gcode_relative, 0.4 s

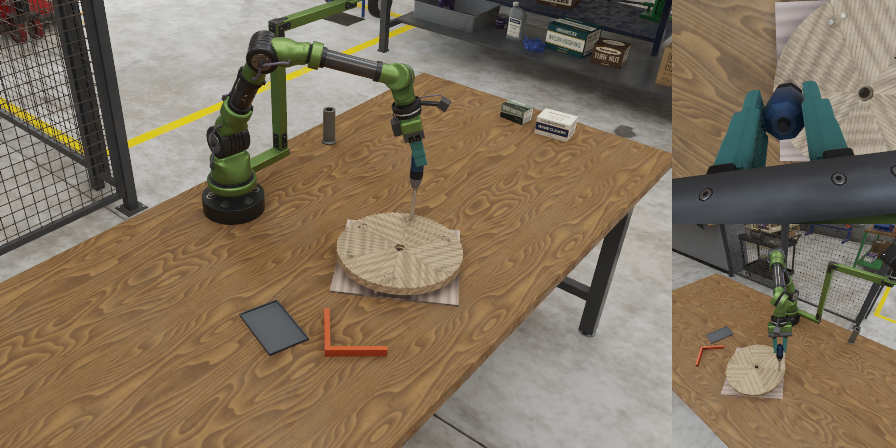R 439 232 230, 22 20 -95, 65 -76 -1, 31. Camera 1272 -1065 1079, -53 63 -57, 76 65 2

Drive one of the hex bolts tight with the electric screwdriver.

G91 G1 X-0.1 Y0.2 Z-1.7 A0.0 B0.0 C0.0 S0.0
